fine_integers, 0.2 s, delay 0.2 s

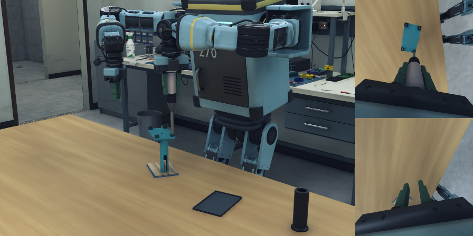R 365 -289 232, 0 0 -100, -87 -50 0, 24. L 375 42 305, 0 1 -100, -87 49 0, 32. Base. Camera 1469 1200 650, -67 -69 -27, -72 70 -1
36534,-28922,23186,27208,-15692,0,2402,37467,4183,30535,-15779,27113,71,3204,0,0,0

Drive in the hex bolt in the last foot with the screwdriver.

36568,-28914,23171,27204,-15691,-6,2402,37482,4279,30785,-15770,27118,122,4,-8,10,0
